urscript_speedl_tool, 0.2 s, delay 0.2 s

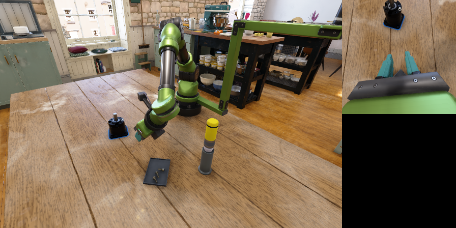R -96 388 490, -39 78 49, 68 -11 72, 34. Camera 494, 1 52 85, 100 -1 0

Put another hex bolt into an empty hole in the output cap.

speedl(in_tool([-0.190, -0.038, 0.030, -0.38, -0.89, 0.64]), a=5)
rq_move(163)
